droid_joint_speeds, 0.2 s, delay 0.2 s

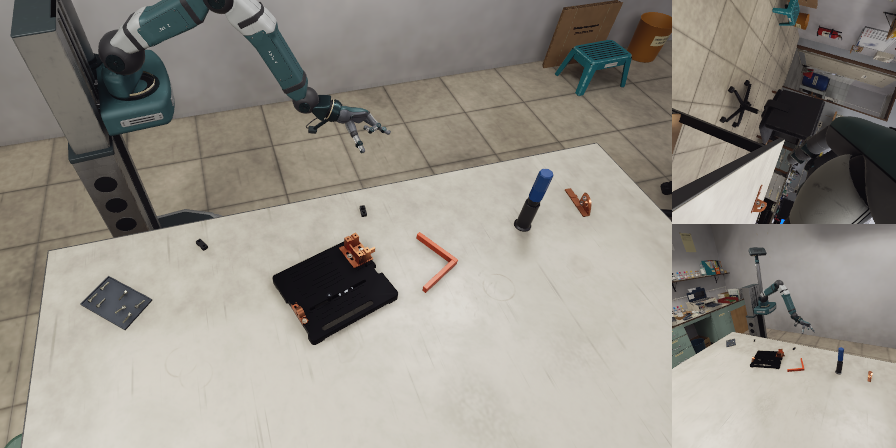R joints 24 54 100 -41 -72, 684 -303 113, 38 -79 -48, 90 43 0, 71, tips 16 -12 123, 15 105 124, 6 44 74. Torso joints 636. Base. Camera 177 -1307 1047, 23 60 -76, 94 -35 0

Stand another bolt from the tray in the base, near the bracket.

[0.30, -0.05, 0.09, 0.04, 0.23, 0.32, 0.000, 0.010, 0.001, 0.000, 0.000, 0.000, 0.000, 0.000, 0.000, 0.000, 0.000, 0.000, 0.00]
